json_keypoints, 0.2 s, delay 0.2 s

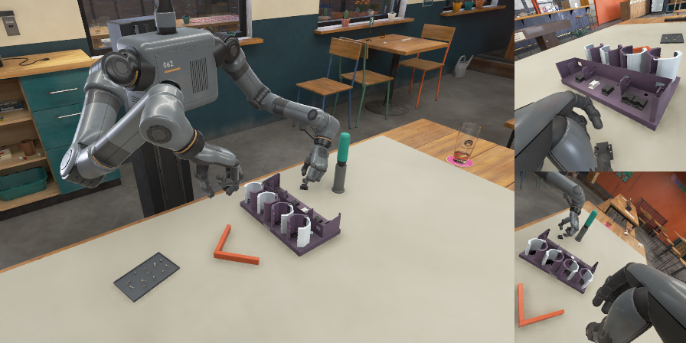R 540 -260 293, 0 1 -100, 34 94 1, 23, tips 17 27 123, 25 66 125, 6 66 125, -13 40 67. L 442 245 38, -32 -29 -90, -72 69 4, 19, tips 18 -21 108, 26 -70 109, 6 -44 74, -13 -40 67. Base. Camera 1042 -695 731, -57 64 -51, 75 66 -1
{"right": {"points": [539.7, -261.1, 413.5, 532.7, -280.6, 293.3, 547.5, -240.2, 293.6], "thumb": [17.3, 26.7, 123.4], "index": [25.3, 66.4, 124.6], "middle": [5.6, 66.1, 124.5], "ring": [-13.1, 40.4, 67.0]}, "left": {"points": [480.2, 278.9, 146.3, 427.5, 258.2, 38.7, 455.8, 230.9, 37.2], "thumb": [17.8, -21.0, 107.6], "index": [26.1, -70.2, 108.7], "middle": [5.6, -43.6, 74.4], "ring": [-13.1, -40.4, 66.5]}, "base": [0.0, 0.0, 0.000]}

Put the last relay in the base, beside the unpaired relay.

{"right": {"points": [539.8, -261.2, 413.3, 532.7, -280.8, 293.2, 547.5, -240.3, 293.5], "thumb": [17.2, 26.9, 123.4], "index": [24.9, 66.9, 125.0], "middle": [5.6, 66.2, 124.5], "ring": [-13.3, 41.0, 66.7]}, "left": {"points": [480.5, 279.3, 163.3, 427.7, 258.0, 55.9, 455.5, 231.1, 54.5], "thumb": [17.7, -22.0, 107.6], "index": [25.8, -70.1, 108.9], "middle": [5.6, -43.6, 74.6], "ring": [-13.3, -40.2, 66.0]}}
